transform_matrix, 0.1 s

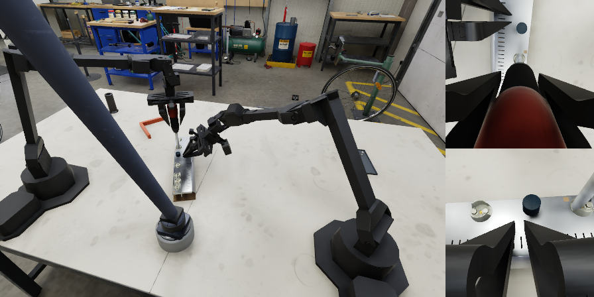R 281 80 52, -27 66 -71, 93 38 1, 8. L 323 131 158, -1 -1 -100, -40 92 -1, 35. Camera -310 -211 571, 77 20 -60, 26 -97 1
right matrix: -0.271 0.925 -0.265 0.281 0.652 0.379 0.657 0.080 0.709 0.005 -0.706 0.052; gripper: 0.008
left matrix: -0.917 -0.400 -0.007 0.323 -0.400 0.917 -0.014 0.131 0.012 -0.011 -1.000 0.158; gripper: 0.035

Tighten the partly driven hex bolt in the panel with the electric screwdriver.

right matrix: -0.272 0.925 -0.264 0.281 0.652 0.379 0.656 0.079 0.708 0.006 -0.707 0.052
left matrix: -0.917 -0.400 -0.005 0.322 -0.400 0.917 -0.017 0.132 0.011 -0.014 -1.000 0.160; gripper: 0.024
